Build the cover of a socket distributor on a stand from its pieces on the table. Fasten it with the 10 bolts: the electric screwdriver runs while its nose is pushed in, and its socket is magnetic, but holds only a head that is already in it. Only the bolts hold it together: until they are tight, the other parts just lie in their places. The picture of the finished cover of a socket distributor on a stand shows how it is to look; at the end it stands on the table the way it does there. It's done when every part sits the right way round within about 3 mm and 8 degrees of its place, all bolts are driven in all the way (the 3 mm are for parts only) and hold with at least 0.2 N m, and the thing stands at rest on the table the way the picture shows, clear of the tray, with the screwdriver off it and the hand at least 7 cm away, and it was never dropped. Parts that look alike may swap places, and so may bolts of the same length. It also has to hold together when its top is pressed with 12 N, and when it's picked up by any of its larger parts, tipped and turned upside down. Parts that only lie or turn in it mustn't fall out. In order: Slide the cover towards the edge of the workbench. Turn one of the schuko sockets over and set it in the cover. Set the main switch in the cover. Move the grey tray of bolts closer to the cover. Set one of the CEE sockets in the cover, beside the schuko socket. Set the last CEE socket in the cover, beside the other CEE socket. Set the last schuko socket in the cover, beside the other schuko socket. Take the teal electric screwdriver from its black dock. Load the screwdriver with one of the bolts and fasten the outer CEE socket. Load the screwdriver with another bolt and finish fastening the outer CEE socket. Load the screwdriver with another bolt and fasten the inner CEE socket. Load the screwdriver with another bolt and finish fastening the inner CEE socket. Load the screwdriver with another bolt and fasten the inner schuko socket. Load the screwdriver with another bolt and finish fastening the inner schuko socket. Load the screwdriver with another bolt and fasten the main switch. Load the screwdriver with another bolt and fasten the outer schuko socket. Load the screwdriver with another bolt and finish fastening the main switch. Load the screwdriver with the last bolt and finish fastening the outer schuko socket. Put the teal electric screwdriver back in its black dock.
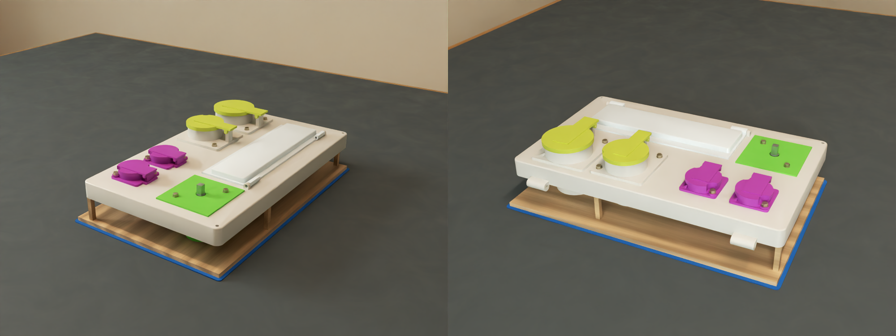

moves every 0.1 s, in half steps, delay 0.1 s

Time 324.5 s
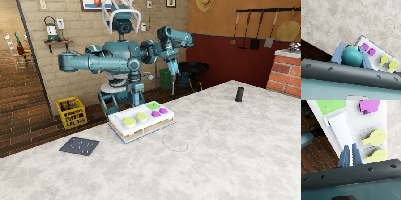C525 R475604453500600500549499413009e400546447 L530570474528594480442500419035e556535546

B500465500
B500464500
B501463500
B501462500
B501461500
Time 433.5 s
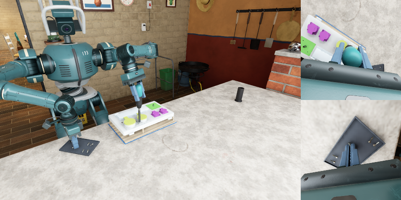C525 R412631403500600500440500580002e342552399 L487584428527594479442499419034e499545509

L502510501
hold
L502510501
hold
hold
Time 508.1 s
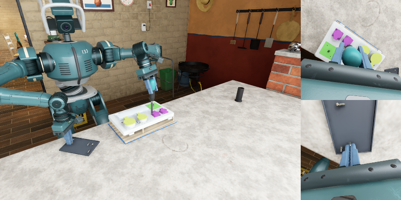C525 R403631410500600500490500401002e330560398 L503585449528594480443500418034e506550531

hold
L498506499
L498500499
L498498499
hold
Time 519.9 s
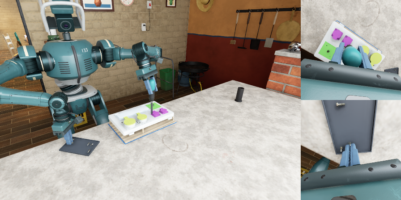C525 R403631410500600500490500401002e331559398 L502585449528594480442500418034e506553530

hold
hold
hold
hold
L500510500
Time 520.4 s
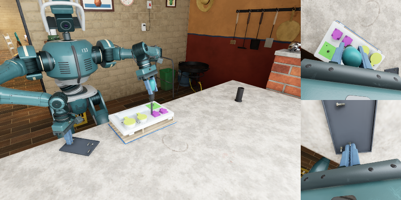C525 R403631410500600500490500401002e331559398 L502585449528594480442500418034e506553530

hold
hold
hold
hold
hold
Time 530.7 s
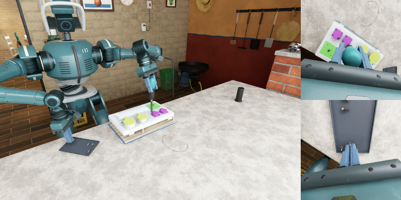C525 R405628409516598506506505400002e323559399 L501579449526594480442498418034e506551528

R530494484517448440500 L440460468491500512500
R527492485516448442500 L423474461490500515500
R522492487515452446500 L414480456486500518500
R519492490510460452500 L409488454484500519500
R514494492507472466500 L406498455484500519500
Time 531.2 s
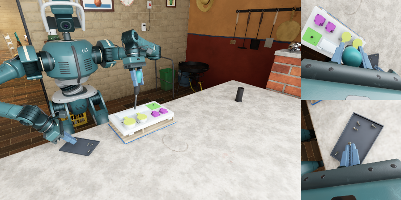C525 R411626405554577535552502415002e311568403 L480572438512594469444480419034e503549517

R508496497504484480500 L408510456486500518500
L410520454486500518500
R500500500501498498500 L414528456486500520500
L416538461486500518500
L420548463487500516500
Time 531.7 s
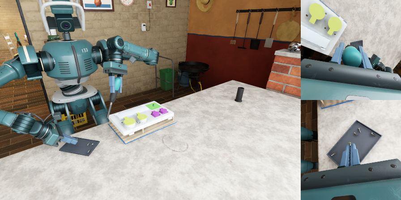C525 R412625405558571541558499419002e311571404 L455579426495590457450461423034e498556506

L425552462487500516500
L434552466488502515500
L443548471491502512500
L456540476492500510500
L470528482495500507500
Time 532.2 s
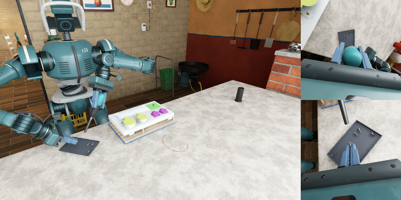C525 R412625405558571541558499419002e311571404 L438593417484584449455448427034e493566499

L484514492497500503500
L494506498
L500500500499500502500
L502498501
hold
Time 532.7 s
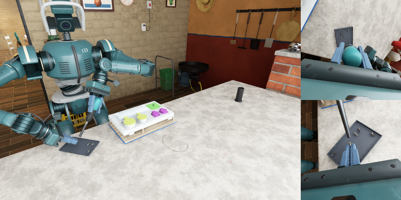C525 R412625405558571541558499419002e311571404 L436595416483583448457446428034e492568498

hold
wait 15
R502500501502502501500
R504498501507506505500
R505498504512510509500
R507496505516514513500
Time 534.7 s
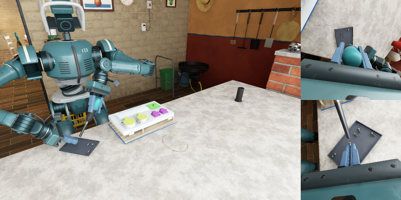C525 R413625405557571542554505416002e312571404 L436595416483583448456446428034e493568498

R509494505519518516500
R509492504518516514500
R505492504512510509500
R503494503505504504500
R502494505
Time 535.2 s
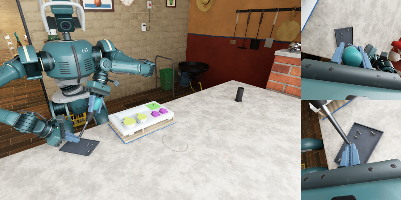C525 R415623406555571545543522412002e315570403 L436595416483583448456446428034e493568498

R502494507
R500496504497496497500
R502496501487488489500
R504498500479480483500 L500502500507488505500
R505498498477480482500 L500504504525452518500
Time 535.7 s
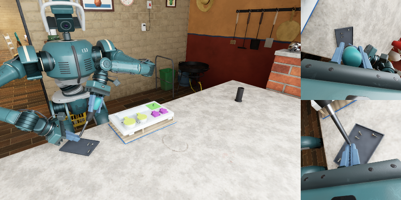C525 R415623407555572542551511415002e314570403 L436594416483585449460447425034e492568498

R506498496481484484500 L500504506543420532500
R503498497491490490500 L497504507549408538500
Re501496498 L496502509551406539500
L495502509551406539500
L493500506538430530500
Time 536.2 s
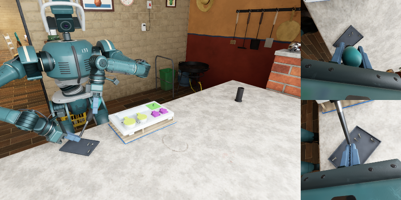C525 R416623406557571541558499419002e313570403 L436596420483597480546490412034e484567487

L498498499497500501500
L502496494461566474500
R502500501 L504494491447590465500
L502494490448592463500
L500494489449592465500
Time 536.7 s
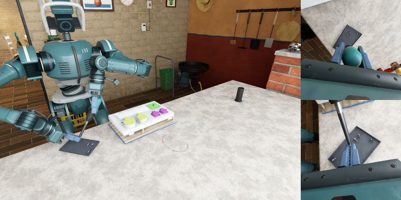C525 R416623406557571541558500419001e314570403 L436595417488591460495459409034e489567493

L497494490449594465500
L495492492448594463500
R502498501 L493494495455582467500
L496496499475546482500
hold
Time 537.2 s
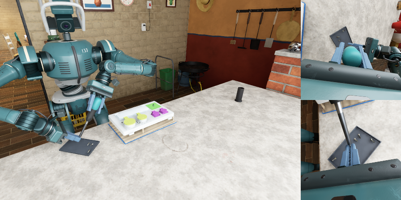C525 R416623406557571541558500419002e314570403 L435593415474575439428443460034e496570504

R500498500
hold
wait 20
R500500500500500500514
R500500500500500500508
R500500500
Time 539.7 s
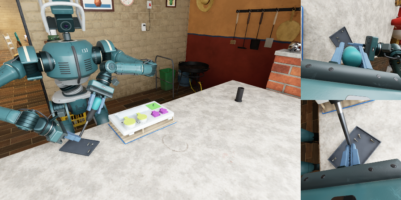C525 R416623406557571541558499419010e314570403 L435594415474575439428443460034e496570504

hold
R496500499
R491500495
R486500492 L504494501
R484498492 L515486506501498498500
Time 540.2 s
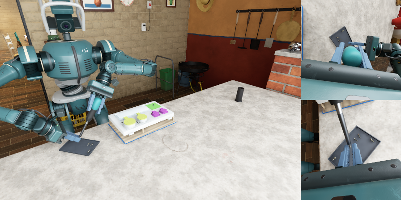C525 R415623405557571541558500419009e312570403 L435594415474575439428443460034e496570504

R488498493 L530474512504496495500
L542462519507494494500
L556454522510490491500
L567448526513488490500
L574444531513488488500
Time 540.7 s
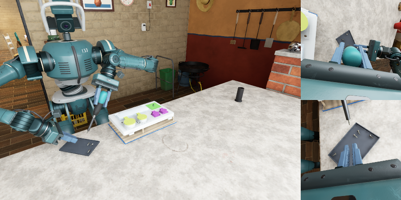C525 R413622404557571541558500419009e311570403 L447584419482580443427450453034e499561508

L581446534513488488500
L587452536513486488500
L593460538516484487500
L594466539517484485500
L598472540517486485500
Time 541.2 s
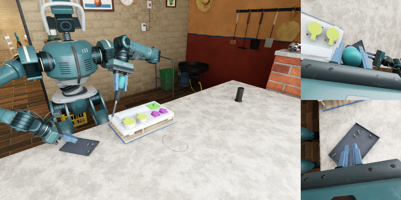C525 R413622404557571541558500419009e311570403 L470571429499589454430467437034e503551517

L599480543517486485500
L601490544517484485500
L601500544517484485500
L597512542517484485500
L589522537514484486500
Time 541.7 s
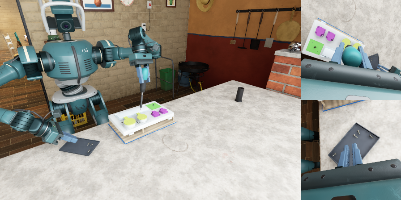C525 R413622404557571541558500419009e311570403 L498569441518594470436488424034e505547525

L574532531513488488500
L553536523510492491500
L526532510
L507524503501498498500
L500512500
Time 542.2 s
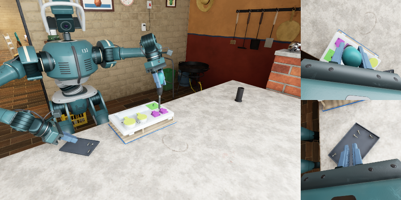C525 R413622404557571541558500419009e311570403 L513577447527594480442499419034e506550529

hold
hold
hold
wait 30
L499502502
L500512504
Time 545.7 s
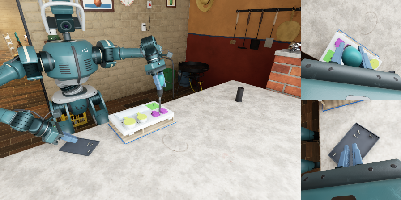C525 R413622404557571541558500419009e311570403 L513579447528594480442499418034e506550529

L500518506e503500510
Re497498501 L499516502
L500510500e501502503
R498502499500500500500e496506500 L500506500
Le499496502
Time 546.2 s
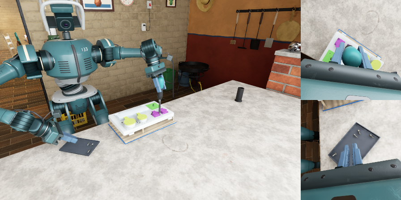C525 R413622404557571540558499419009e311569403 L513582447528594480442499418034e506552530

hold
hold
hold
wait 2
L502502501
L503500499
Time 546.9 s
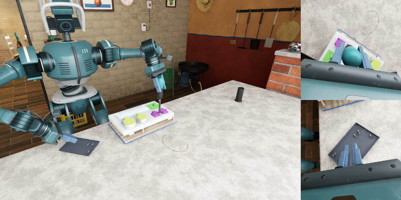C525 R413622404557571541558499419009e311570403 L513582447528594480442499418034e506551531

L503500497
L503500497
L500500500
hold
L499498502
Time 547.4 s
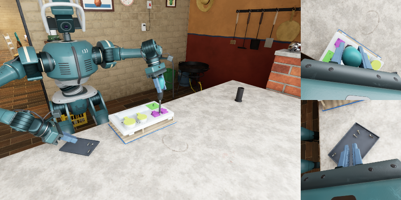C525 R413622404557571541558499419009e311570403 L513582447528594480442499418034e506551530

hold
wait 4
L500502500
L500506500
L499510502
L499510502
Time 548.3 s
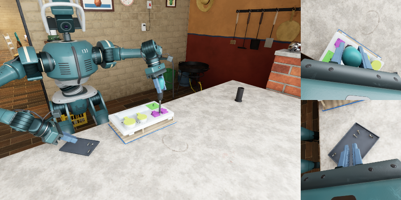C525 R413622404557571541558499419009e311570403 L513583447528594480442499418034e506552531

hold
hold
L500506500
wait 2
L500508500
L500510500
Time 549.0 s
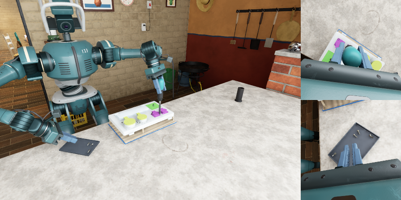C525 R413622404557571541558499419009e311570403 L513584447528594480442499418034e506552531

hold
hold
L500510500
hold
hold
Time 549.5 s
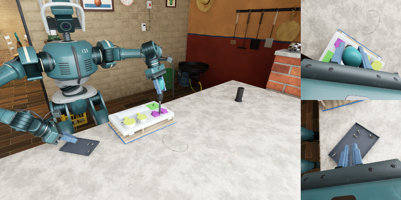C525 R413622404557571541558499419009e311570403 L513584447528594480442499418034e506552531

L500510500
hold
hold
hold
L500510500
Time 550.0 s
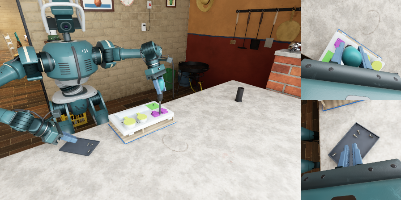C525 R413622404557571541558499419009e311570403 L513584447528594480442499418034e506552531

hold
L500510500
hold
L500510500
hold
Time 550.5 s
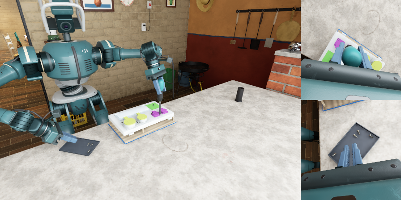C525 R413622404557571541558499419009e311570403 L513585447528594480442499418034e506552531

L500510500
hold
L500512500
hold
hold
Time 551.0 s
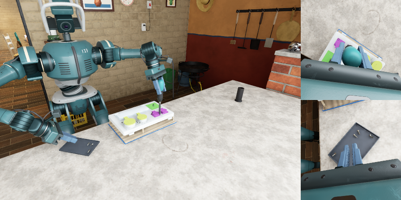C525 R413622404557571541558499419009e311570403 L513585447528594480442499418034e506552531

hold
hold
hold
hold
hold
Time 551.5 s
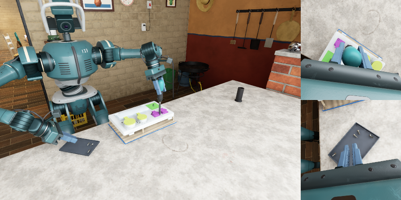C525 R413622404557571541558499419009e311570403 L513585447528594480442499418034e506552531

L500510500
hold
hold
L500510500
hold
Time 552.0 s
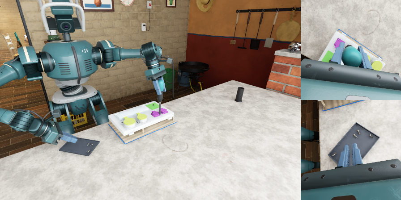C525 R413622404557571541558499419009e311570403 L513585447528594480442499418034e506552531

L500510500
hold
L500510500
L500512500
hold
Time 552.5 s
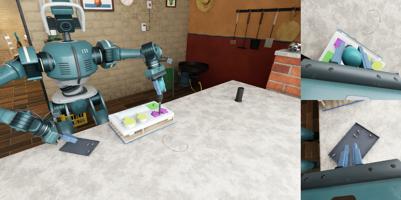C525 R413622404557571541558499419009e311570403 L513585447528594480442499418034e506552531

hold
hold
hold
hold
hold
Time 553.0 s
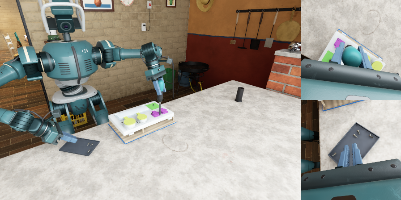C525 R413622404557571541558499419009e311570403 L513586447528594480442499418034e506552531

hold
hold
hold
hold
hold
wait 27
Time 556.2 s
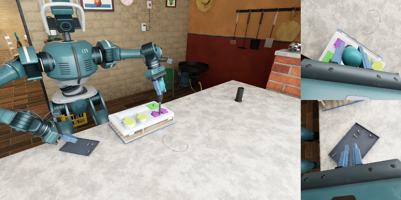C525 R413622404557571541558499419009e311570403 L513586447528594479442499418034e506552531

hold
hold
hold
hold
hold
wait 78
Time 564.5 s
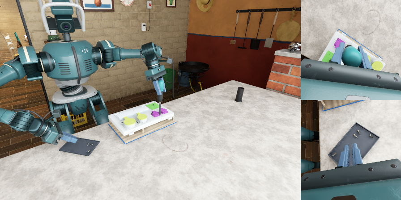C525 R413622404557571541558499419009e311570403 L513586447528594479442499418034e506552531

hold
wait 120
R502500501
R504500500494494504500 L500500500
R509502499486486509500 L500488500
R513504499474476518500 L500472500
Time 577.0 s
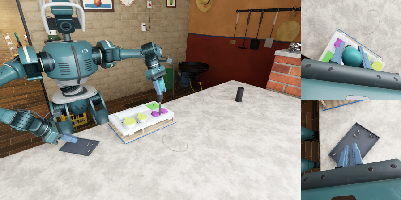C525 R413622404554574540561498421009e314569402 L513585447528594480442499418034e506552531

R517504500465466525500 L497446501
R522502498455456532500e591460482 L497436501
R527504496449450536500 L500442500e498480489
R528502494450452534500 L500454500
R522500493456460530500 L500470500
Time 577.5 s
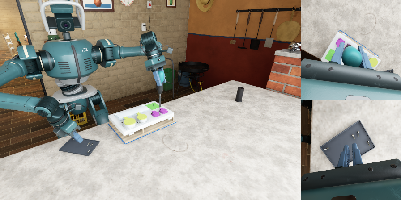C525 R420623403518596520588494452009e339559398 L513571447528594480442499418034e506547528

R517498496468470522500 L498480499
R511498498479480515500
R507500498488490508500 L500498500
R503500499
hold
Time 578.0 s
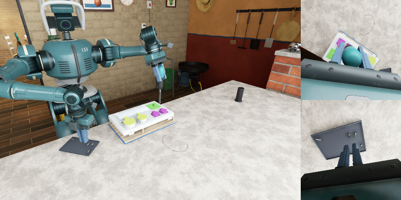C525 R424623402500600499596500473009e350555400 L513568447528594480442499418034e505546528

hold
hold
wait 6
R499502502500500500503
R502510507500498500503
R503522514500496500496
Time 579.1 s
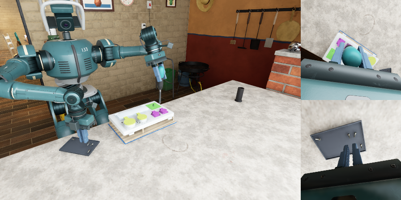C525 R423623403500600500596500473012e350556400 L513568447528594480442499418034e505546528

R502532516
R502536511500498500500
R502528507
R501518503
hold
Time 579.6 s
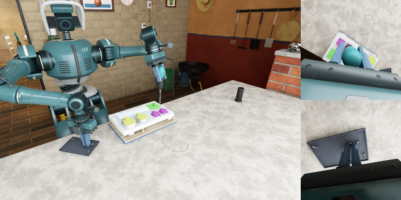C525 R424631406500600500597500475006e351560400 L513568447528594480442499418034e505546528

hold
R498502499500500500494
hold
hold
hold
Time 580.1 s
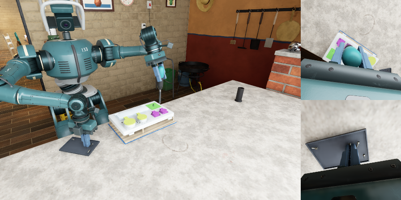C525 R424631406500600500597500475002e351560400 L513568447528594480442499418034e505546528

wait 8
R500496500 L491500496499500502500
R499484497501502498500 L476500491496500505500
R492476499513514490500 L455500483495500509500
R483482500531530480500 L437502475492500510500
R476492501546544469500 L419506466490500513500
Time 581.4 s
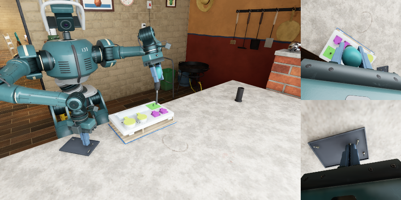C525 R423628406506600507594497467002e344560399 L506569445523594477443494418034e505547525

R471494504556554462500 L405510463489500517500
R470490499556554462500 L399514463486500518500
R474490496549548468500 L399520463486500518500
R480492496538538474500 L401528462486500520500
R484494498527528480500 L404532459486500518500
